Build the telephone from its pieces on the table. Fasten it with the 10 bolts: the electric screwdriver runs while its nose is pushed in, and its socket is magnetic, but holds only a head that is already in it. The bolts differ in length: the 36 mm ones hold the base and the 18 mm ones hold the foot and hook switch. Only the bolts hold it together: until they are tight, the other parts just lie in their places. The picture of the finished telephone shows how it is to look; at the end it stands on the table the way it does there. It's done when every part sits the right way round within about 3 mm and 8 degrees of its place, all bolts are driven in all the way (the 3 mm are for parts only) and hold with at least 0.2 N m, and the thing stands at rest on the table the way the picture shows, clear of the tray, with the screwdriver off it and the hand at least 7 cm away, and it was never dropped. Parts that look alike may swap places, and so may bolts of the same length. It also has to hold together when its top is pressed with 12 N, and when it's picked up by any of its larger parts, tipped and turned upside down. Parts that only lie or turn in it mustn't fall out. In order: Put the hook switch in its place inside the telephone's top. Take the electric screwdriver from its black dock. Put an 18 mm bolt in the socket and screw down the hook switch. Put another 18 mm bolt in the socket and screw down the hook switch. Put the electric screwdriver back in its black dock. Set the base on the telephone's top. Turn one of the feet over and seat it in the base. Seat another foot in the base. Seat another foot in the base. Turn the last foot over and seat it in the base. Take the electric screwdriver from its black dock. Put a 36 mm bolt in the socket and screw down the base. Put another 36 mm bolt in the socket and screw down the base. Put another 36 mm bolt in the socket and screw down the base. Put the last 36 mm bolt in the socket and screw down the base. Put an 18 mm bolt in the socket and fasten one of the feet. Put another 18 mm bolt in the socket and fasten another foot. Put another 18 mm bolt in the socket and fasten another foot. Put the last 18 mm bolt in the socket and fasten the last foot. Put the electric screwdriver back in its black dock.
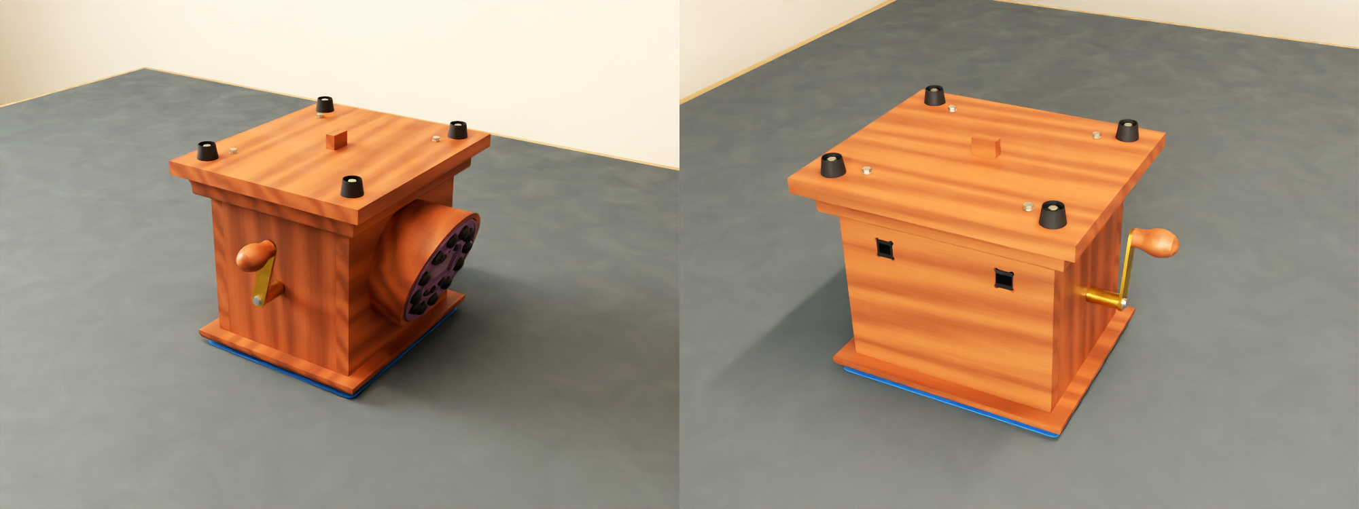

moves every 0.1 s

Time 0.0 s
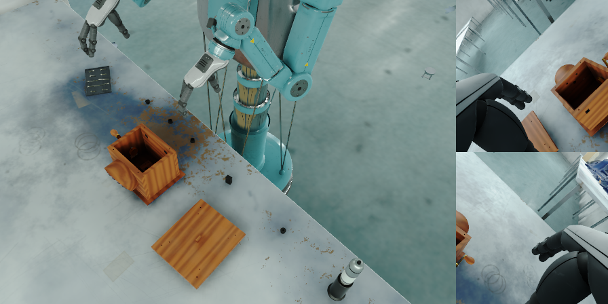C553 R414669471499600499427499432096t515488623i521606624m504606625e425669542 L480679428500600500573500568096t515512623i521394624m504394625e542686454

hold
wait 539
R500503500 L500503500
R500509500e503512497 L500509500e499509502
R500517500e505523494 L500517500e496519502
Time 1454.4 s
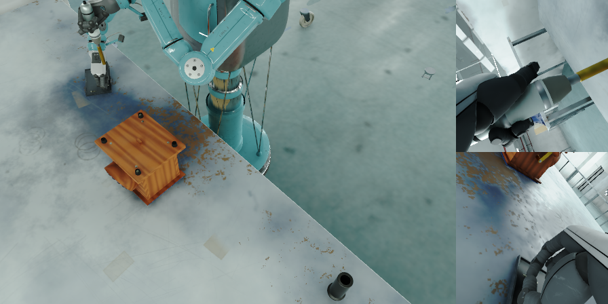C553 R381757519500600490501490400000t518540606i520552607m507545563e404694612 L398663470471537412595504470000t566405579i521470574m505471561e476681460

R500493500t500505498i500496498
R499486500t500504498i500497498
R500488500t500503498
R500495500t500502499i500498499m500499501
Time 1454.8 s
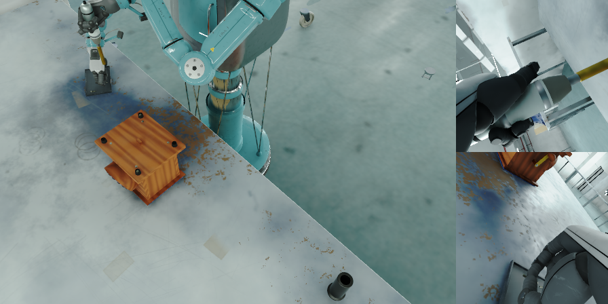C553 R381752519500600490501490400000t518540606i519553607m507545563e403693613 L398663470471537412595504470000t566405579i521470574m505471561e476681460

Rm500499502
hold
Rm500500502
Ri500499499m500500502
hold
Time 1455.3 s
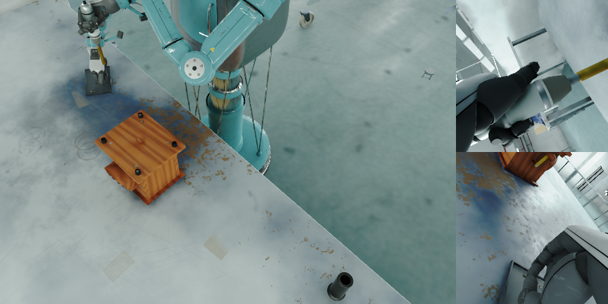C553 R381753519500600490501490400000t518540606i519553608m507544566e403693613 L398663470471537412595504470000t566405579i521470574m505471561e476681460

Rm500500502
Rt500501499
hold
hold
hold
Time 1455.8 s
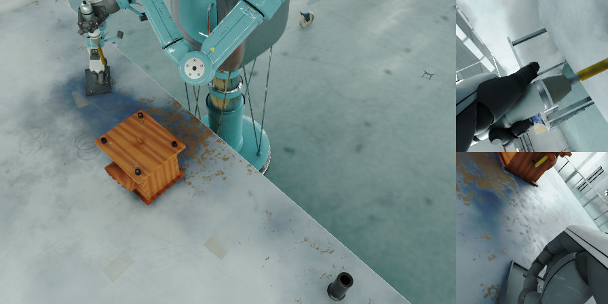C553 R381753519500600490501490400000t518540606i519553607m507544567e403693613 L398663470471537412595504470000t566405579i521470574m505471561e476681460

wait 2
Rm500500501
hold
R500498500
R501493500500500501500
R502487499500499504500
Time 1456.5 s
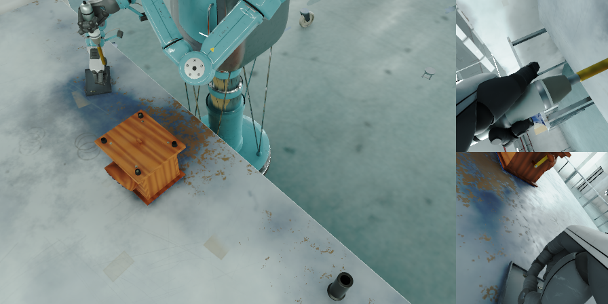C553 R381751519499600490501490400000t518540605i519553607m507544568e403692613 L398663470471537412595504470000t566405579i521470574m505471561e476681460

R504484497501498508500
R505483494501496511500
R507486492500495514500
R508488490500494516500
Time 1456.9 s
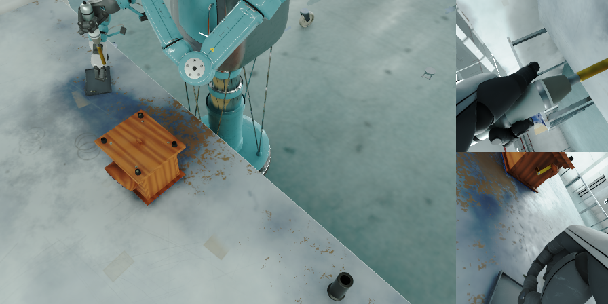C553 R382745517488599491506491401000t518540605i519553607m507544568e403692614 L398663470471537412595504470000t566405579i521470574m505471561e476681460

R508488490499494518500
R507487490499494518500
R508487490498494517500
R509486489498494517500
